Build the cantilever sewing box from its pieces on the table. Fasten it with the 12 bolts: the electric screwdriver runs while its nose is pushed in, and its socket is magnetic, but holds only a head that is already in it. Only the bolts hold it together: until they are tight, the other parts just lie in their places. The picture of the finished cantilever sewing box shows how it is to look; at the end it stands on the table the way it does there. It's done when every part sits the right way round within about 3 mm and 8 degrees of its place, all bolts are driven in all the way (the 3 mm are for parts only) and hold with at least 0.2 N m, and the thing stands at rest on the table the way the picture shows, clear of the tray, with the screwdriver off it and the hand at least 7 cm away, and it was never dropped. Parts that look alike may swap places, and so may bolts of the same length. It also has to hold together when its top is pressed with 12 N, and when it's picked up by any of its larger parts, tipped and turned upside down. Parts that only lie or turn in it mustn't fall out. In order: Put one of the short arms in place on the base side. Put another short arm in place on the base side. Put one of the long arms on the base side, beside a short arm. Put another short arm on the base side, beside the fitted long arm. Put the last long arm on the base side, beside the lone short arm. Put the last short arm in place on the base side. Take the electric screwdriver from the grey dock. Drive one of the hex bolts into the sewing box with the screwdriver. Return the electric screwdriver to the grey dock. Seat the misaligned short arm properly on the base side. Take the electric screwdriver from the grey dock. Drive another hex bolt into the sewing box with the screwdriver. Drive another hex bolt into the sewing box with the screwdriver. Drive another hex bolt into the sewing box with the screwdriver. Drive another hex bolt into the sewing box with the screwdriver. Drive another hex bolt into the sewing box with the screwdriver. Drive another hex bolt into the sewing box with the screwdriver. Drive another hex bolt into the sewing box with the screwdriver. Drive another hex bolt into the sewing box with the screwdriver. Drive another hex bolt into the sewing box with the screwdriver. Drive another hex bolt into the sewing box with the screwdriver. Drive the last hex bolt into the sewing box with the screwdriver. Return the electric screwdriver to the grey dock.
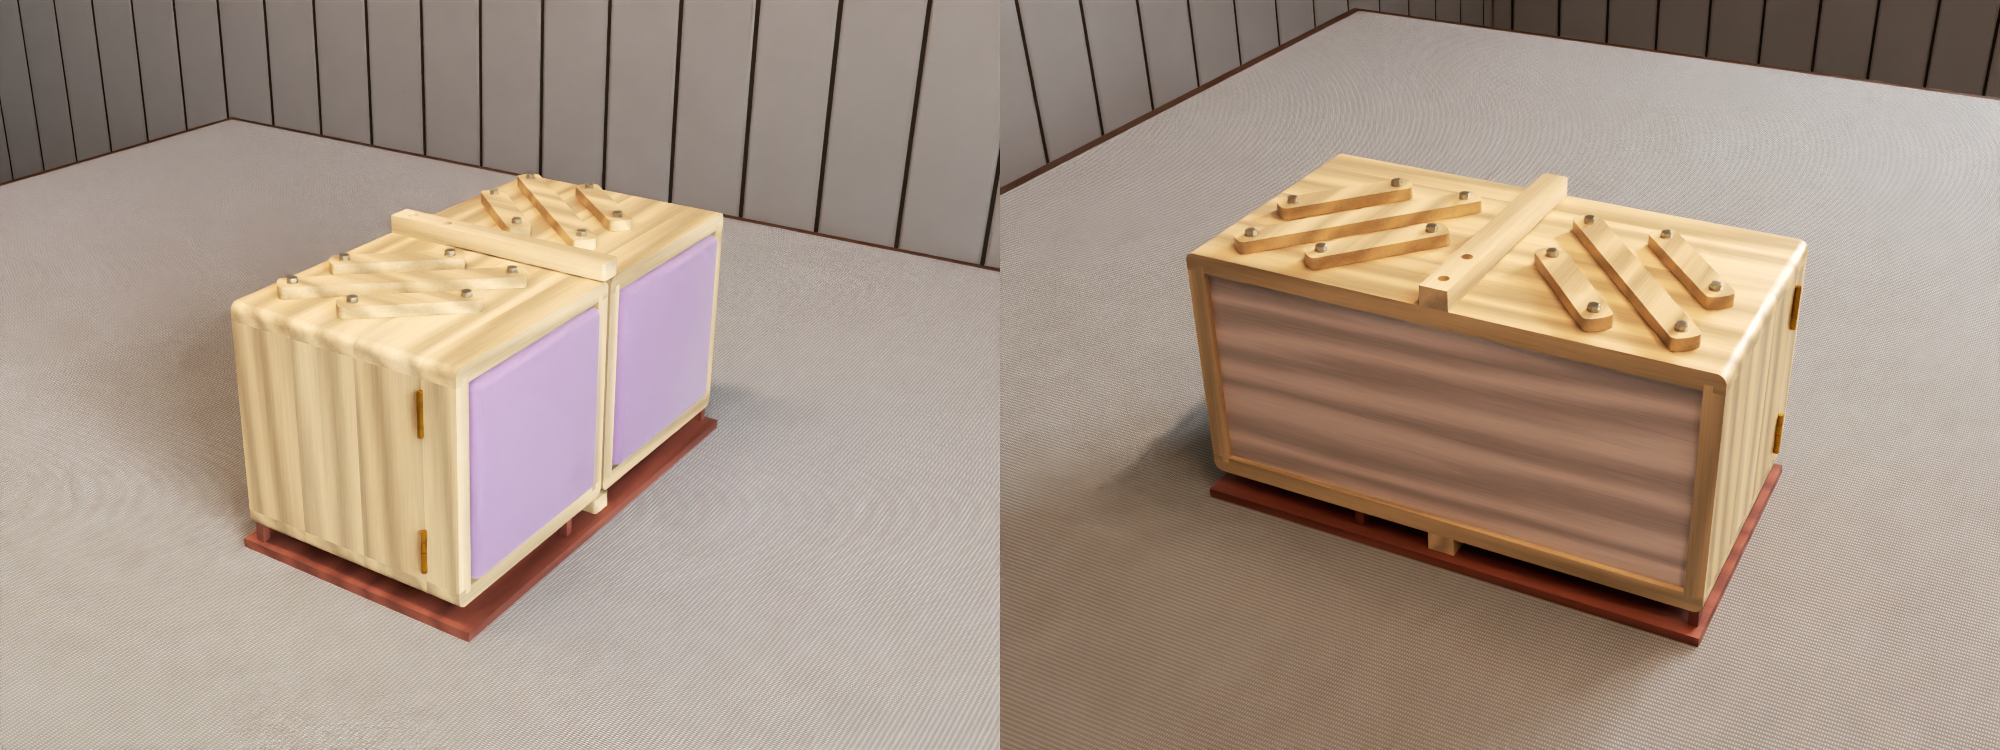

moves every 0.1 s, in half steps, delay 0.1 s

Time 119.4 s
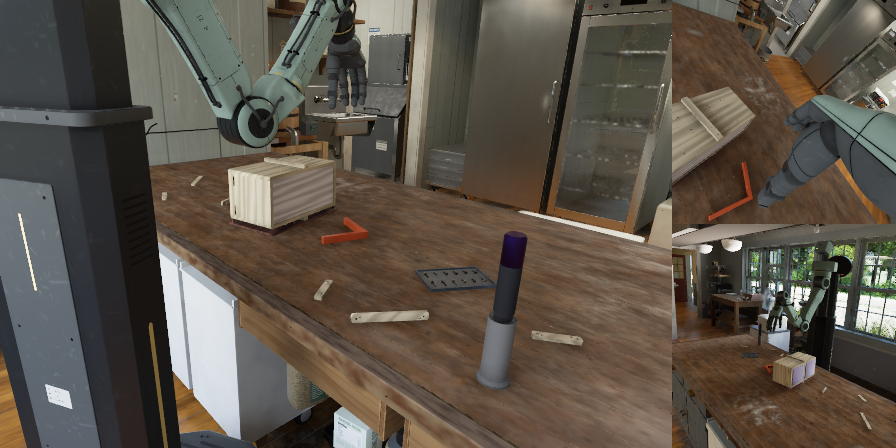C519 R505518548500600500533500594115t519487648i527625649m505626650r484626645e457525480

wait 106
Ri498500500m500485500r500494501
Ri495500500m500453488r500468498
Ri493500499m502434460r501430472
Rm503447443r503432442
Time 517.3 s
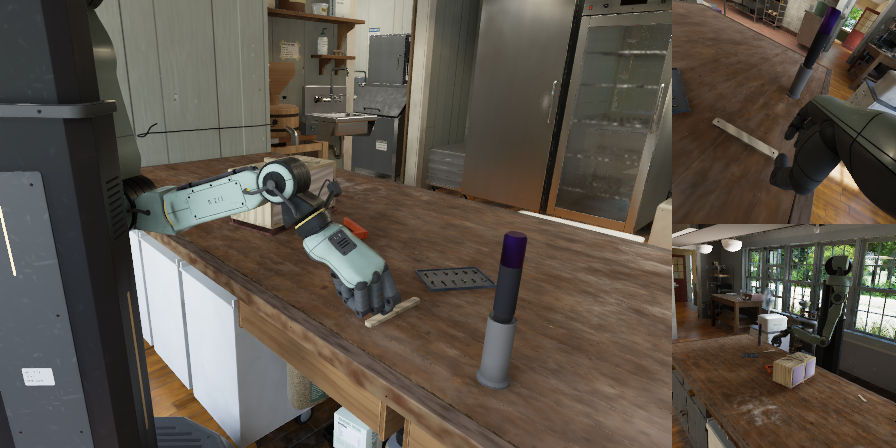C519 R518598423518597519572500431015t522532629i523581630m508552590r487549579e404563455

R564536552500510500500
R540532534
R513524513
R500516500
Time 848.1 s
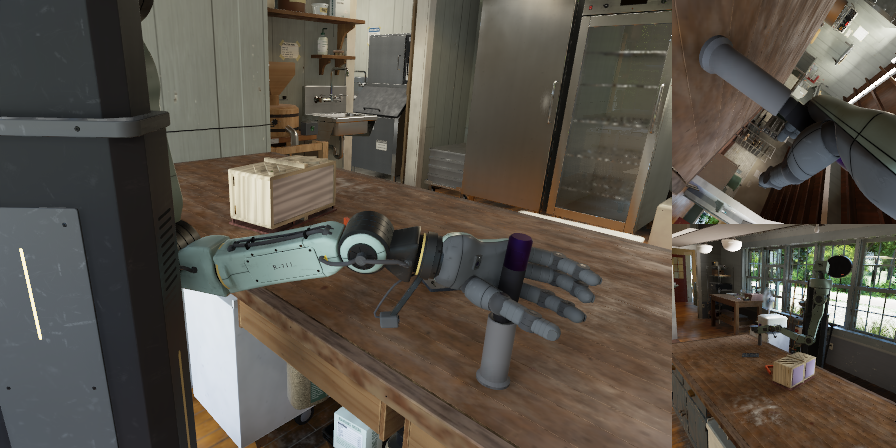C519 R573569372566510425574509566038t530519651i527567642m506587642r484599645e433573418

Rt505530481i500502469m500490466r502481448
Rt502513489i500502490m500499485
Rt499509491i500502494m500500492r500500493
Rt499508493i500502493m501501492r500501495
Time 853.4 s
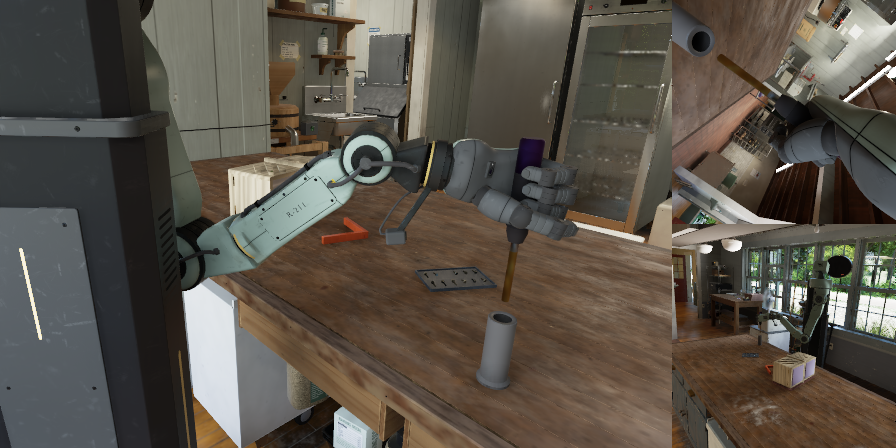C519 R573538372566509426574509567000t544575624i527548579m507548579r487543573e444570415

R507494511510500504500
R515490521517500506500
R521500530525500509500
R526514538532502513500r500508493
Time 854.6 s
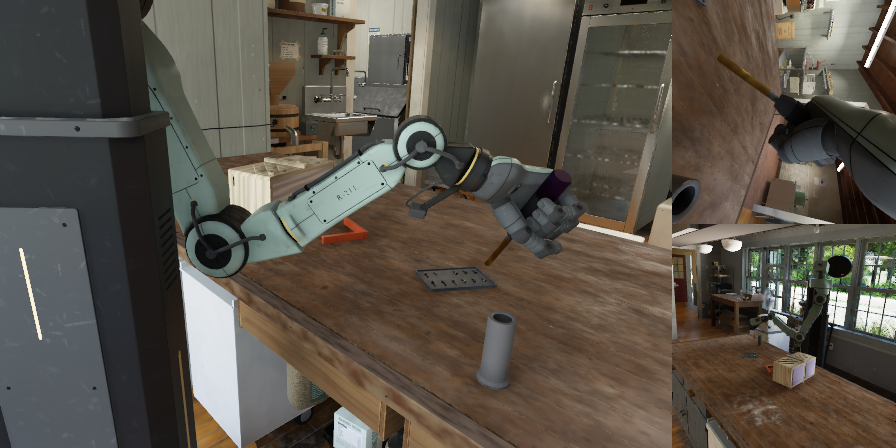C519 R585560398551563442580489559000t544575624i527548579m507548578r487543573e458566418

R508568566528512515500
R505568567527514517500i500508490
R504566569525514516500
R504564569525514513500
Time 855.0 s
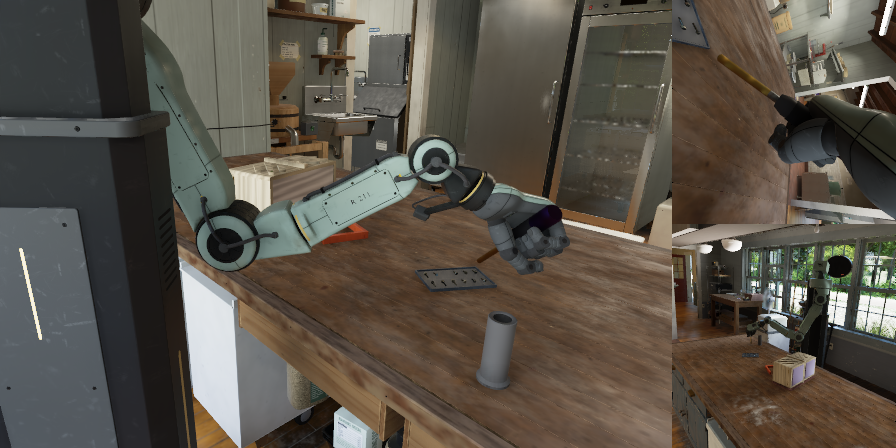C519 R586577413537580452587488547000t544575624i527548579m507548578r487543573e461565422

R499564570525516513500
R492564570522516514500
R490562562517514511500i501508490
R493558550514510508500
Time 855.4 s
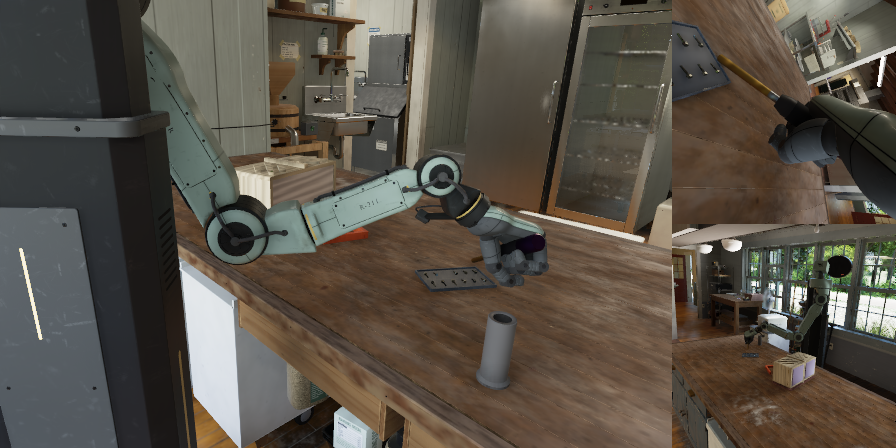C519 R585592428523590462594490534000t544575624i526548579m507548578r487543573e462564426

R495546527508506505500
R497530508
R498514499i502507490
hold
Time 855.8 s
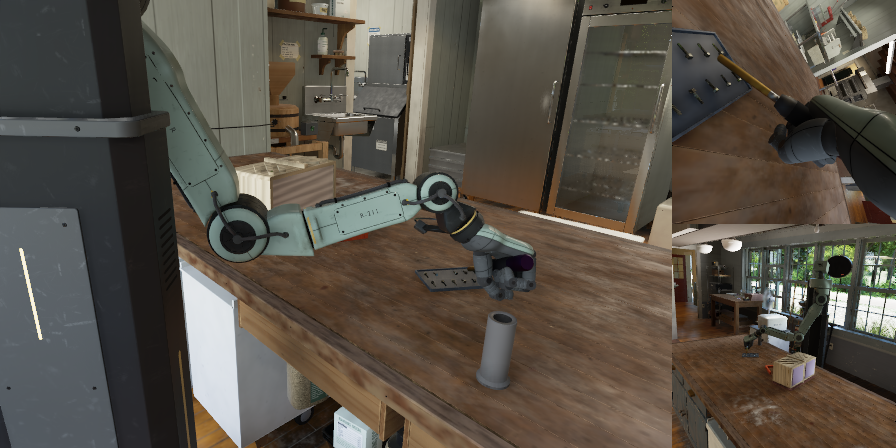C519 R584602434519592465595492530000t544575624i526548579m507548578r487543573e462564428

hold
hold
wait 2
R500498500501500498500
hold
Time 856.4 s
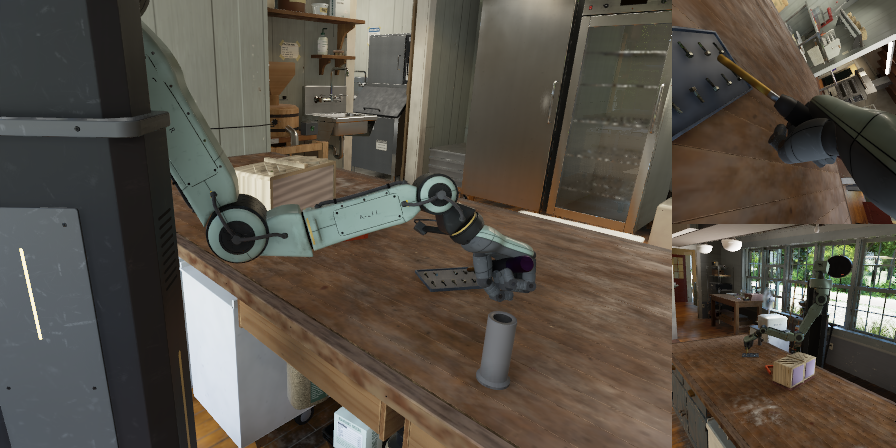C519 R584602433519592465595491530000t544575624i527548579m507548578r487543573e462564428

hold
hold
hold
hold
hold
Ri501508491
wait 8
Ri500508490
hold
hold
hold
Ri501508490
hold
hold
hold
Ri502508490
hold
hold
hold
Rr499509494
hold
hold
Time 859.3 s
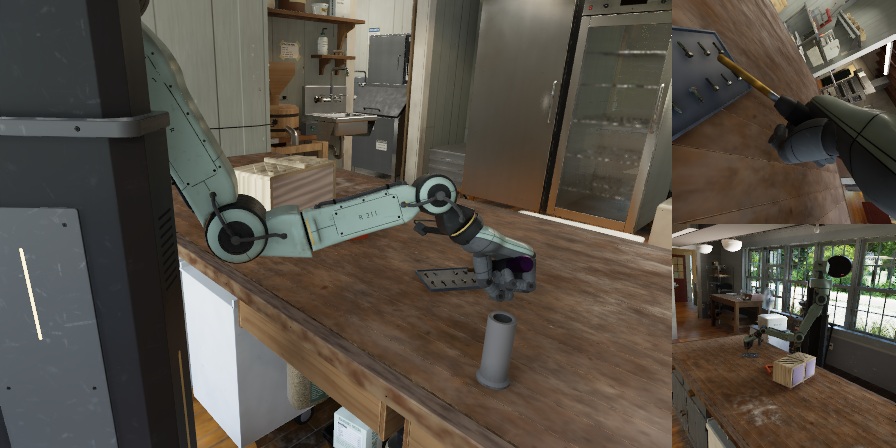C519 R584602433520592466595491530000t544575624i527548579m507548578r487543573e462564428

hold
hold
hold
hold
Rr499508493
Rm500508492
Ri501508490
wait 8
Rr500508493
Rm501507491
hold
hold
hold
hold
hold
Rr499508493
Rm500507491
hold
hold
R496502502
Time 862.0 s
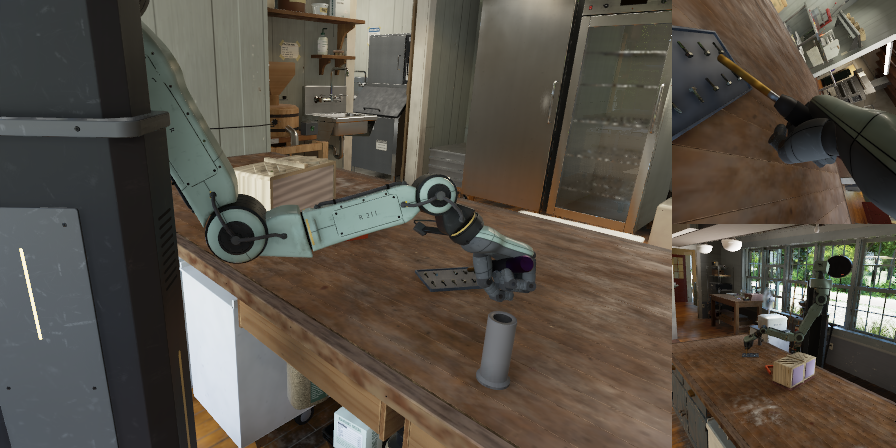C519 R584602433520592466595491530000t544575624i527548579m507548578r487543573e462564428

R493506503500502500500
R492510505500504500500
R491512506
R495510504502502501500
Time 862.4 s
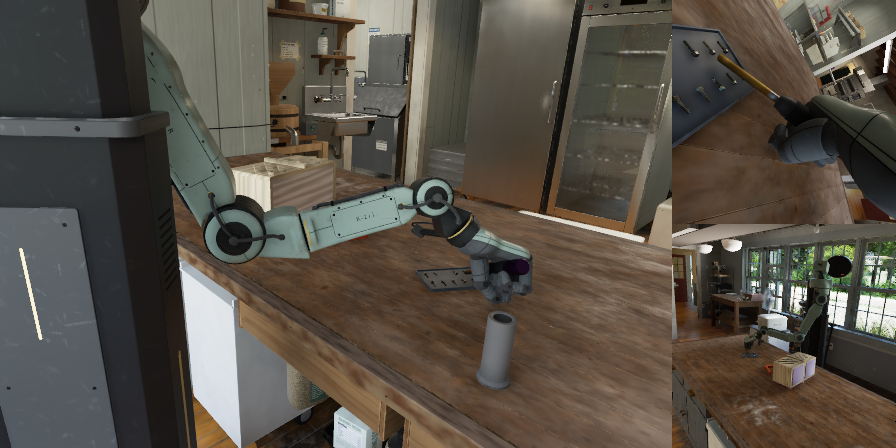C519 R583604434519592465595491528000t544575624i527548579m507548578r487543573e461565429

R497506501
hold
hold
hold
hold
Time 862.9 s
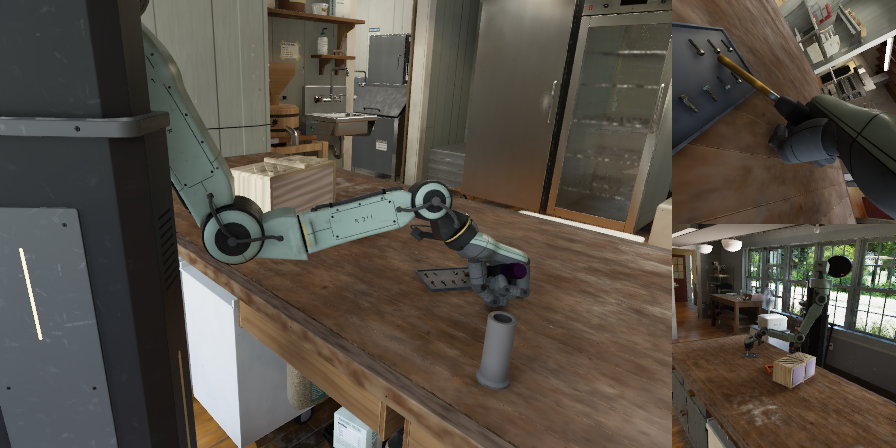C519 R582605434519592465596491528000t544575624i527548579m507548578r487543573e460565429

hold
hold
hold
Ri500508490m500508492
hold
hold
hold
Ri501508490
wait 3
Ri502508490
Rm500507491
Rr499509494
hold
hold
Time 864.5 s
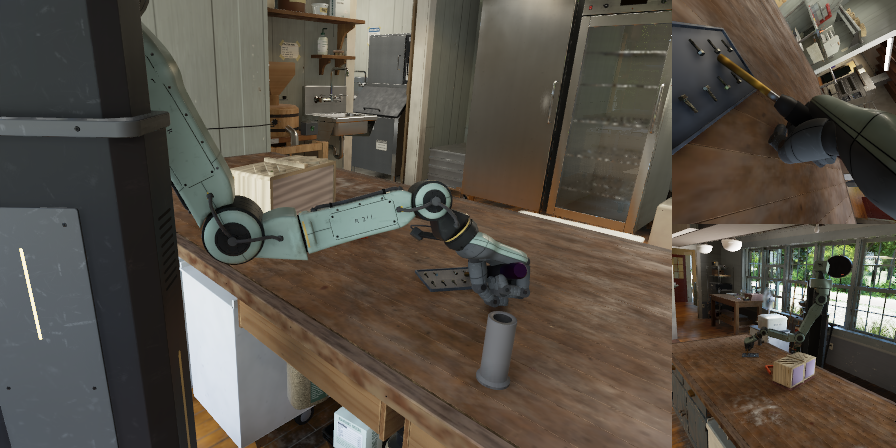C519 R582605434519592465596491528000t544575624i527548579m507548578r487543573e460565429

hold
hold
hold
Rr499508493
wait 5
R501498503
R502496504
R503494507
R499494509
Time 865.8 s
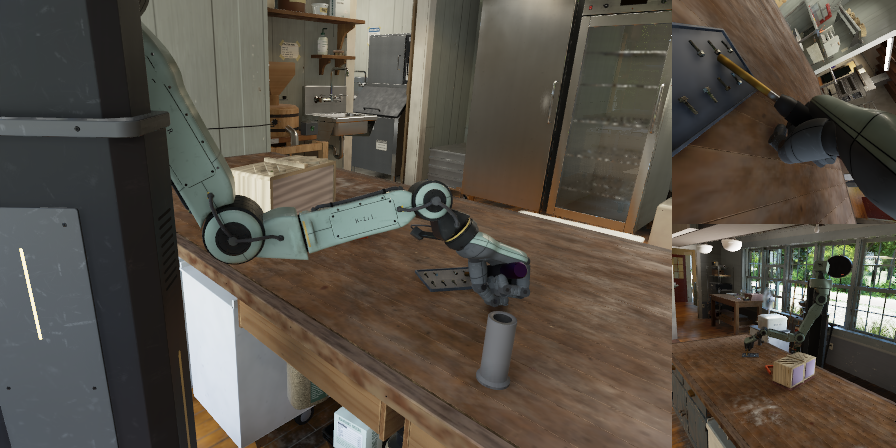C519 R583605435519592465596491528000t544575624i527548579m507548578r487543573e460565429

R498496511i501508491
R497498512
R496498514
R496498514
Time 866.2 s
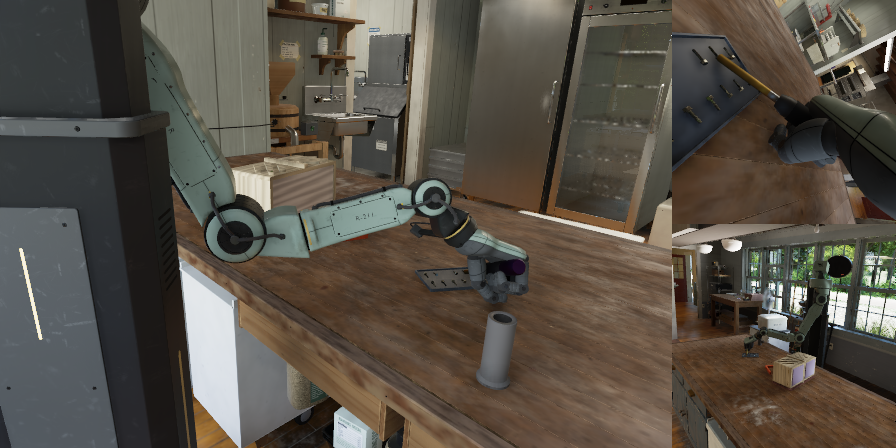C519 R583605437519592465596491528000t544575624i527548579m507548578r487543573e460565430

R498498511
R500498504
R500496496
R500496493
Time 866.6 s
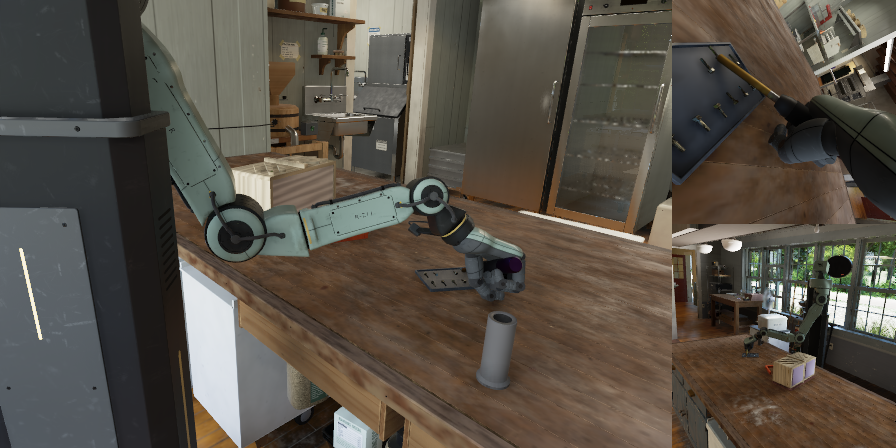C519 R582605439519592465596491528000t544575624i527548579m507548578r487543573e460565430

R501500494
R499504497
R500504500i501508490
hold
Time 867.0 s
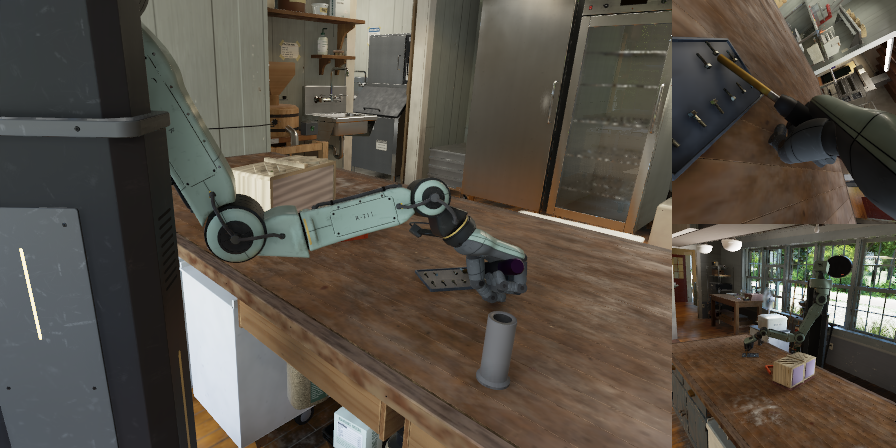C519 R582605438519592465596491528000t544575624i527548579m507548578r487543573e460565430

hold
R498500499
hold
hold
hold
hold
hold
Rr500508493
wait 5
Rm501507491
Rr499508493
hold
hold
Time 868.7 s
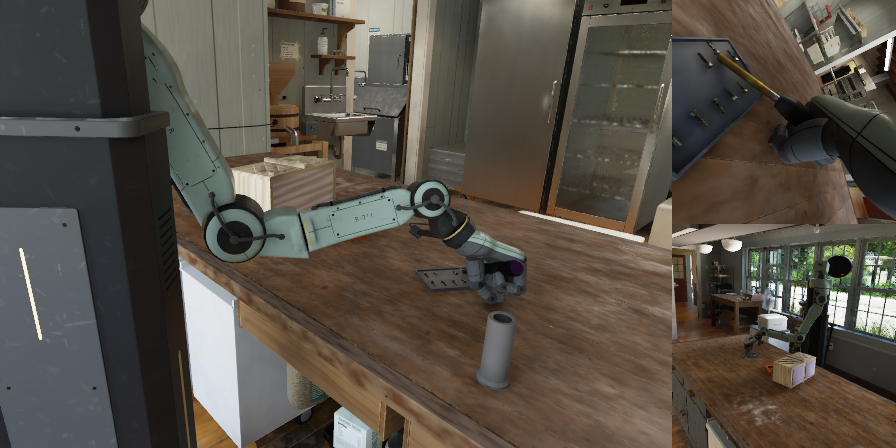C519 R582606438519592466596491527000t544575624i527548579m507548579r487543573e460565430

hold
hold
hold
hold
hold
hold
Rm500507492
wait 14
Rm500507492
hold
R508496503498494499500
R521494504498486499500
R526494504500482500500
R524496503500482500500
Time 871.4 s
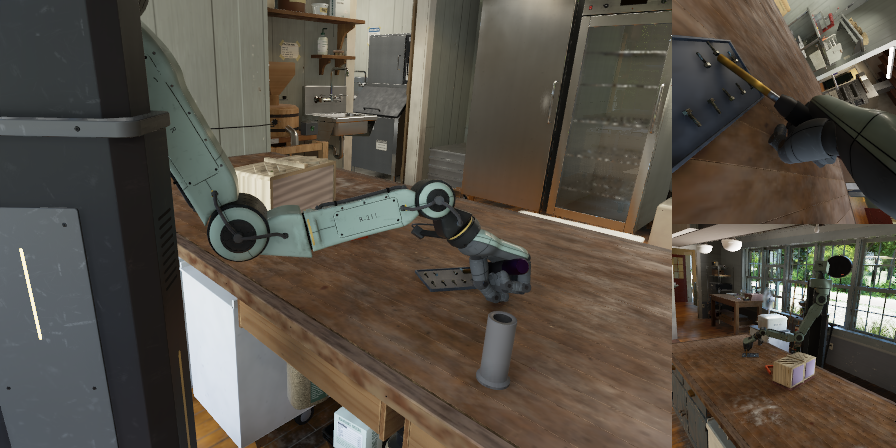C519 R585605439521592466594491534000t544575624i527548579m507548579r487543573e462564430

R516496505500488500500
R504498505
R500498504501498498500
hold
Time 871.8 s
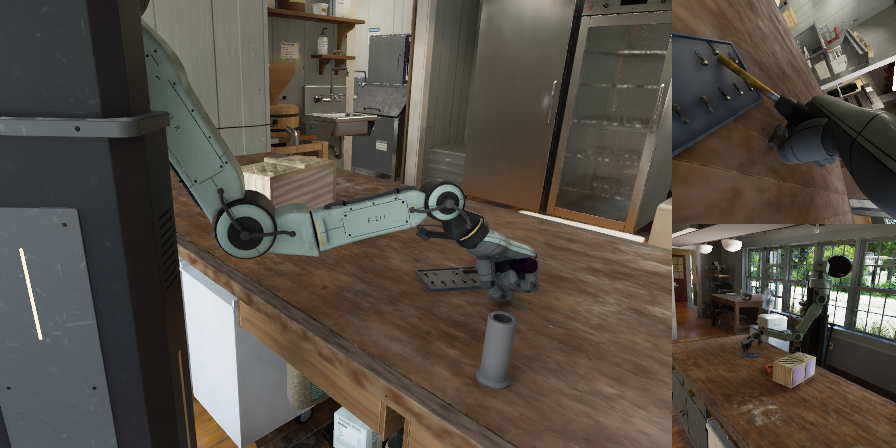C519 R588605440523592468591491541000t544575624i527548579m507548579r487543573e465563429

R498498503
R498500503m500507491
R498502503
R498504503
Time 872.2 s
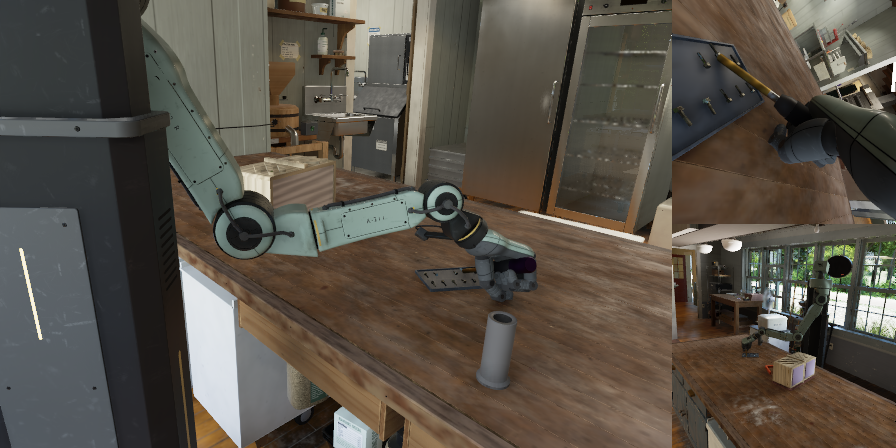C519 R588605440524592468591491541000t544575624i527548579m507548578r487543573e465563429

R498504503
hold
R498500499
R499498494497500501500
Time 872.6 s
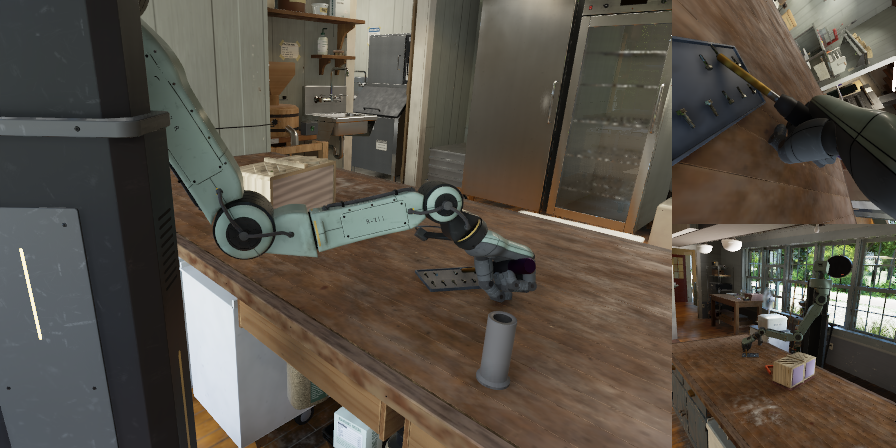C519 R588606441524592469591490541000t544575624i527548579m507548578r487543573e465563429

R498494492496504507500
R495494492494506510500
R492494497494508513500
R492494502493508515500
